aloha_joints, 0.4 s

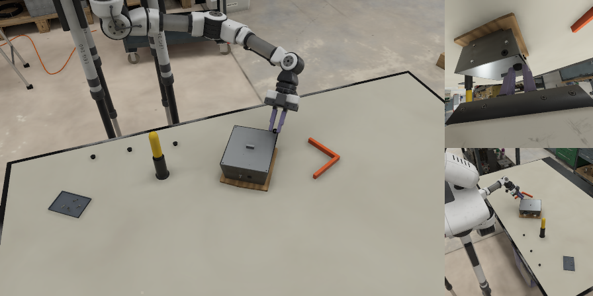R joints -90 79 88 65 58 71 73, 711 430 120, 54 -46 -70, 65 76 0, 16. Torso joints 646. Base. Camera 1526 21 954, -67 18 -72, 30 95 -4
[-1.567, 1.382, 1.536, 1.141, 1.007, 1.231, 1.282, 0.15, 0.646, 0.000, 0.000, 0.000]

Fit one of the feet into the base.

[-1.577, 1.281, 1.472, 1.062, 0.929, 1.258, 1.414, 0.12, 0.646, 0.000, 0.000, 0.000]
